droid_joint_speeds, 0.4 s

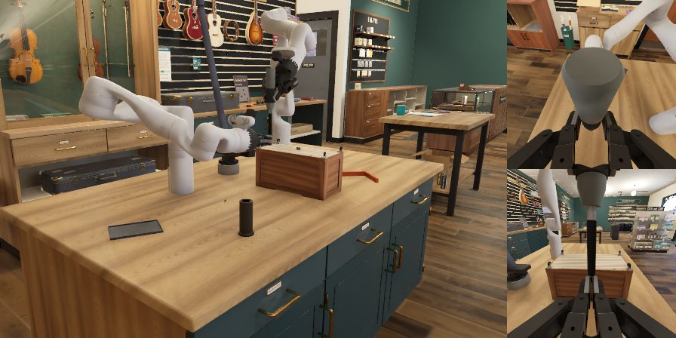R joints -70 77 -70 106 -12 63 112, 413 -255 238, -9 99 -11, 100 9 0, 3. L joints 71 23 39 88 -67 51 -102, 410 -221 383, 10 -76 -64, -99 -14 1, 30. Camera 1226 -1304 464, -62 75 -24, 77 64 1

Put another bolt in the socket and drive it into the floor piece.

[0.00, 0.00, 0.00, 0.00, 0.00, 0.00, 0.00, 0.95, 0.00, 0.00, 0.00, 0.01, 0.00, 0.00, 0.01, 1.00]
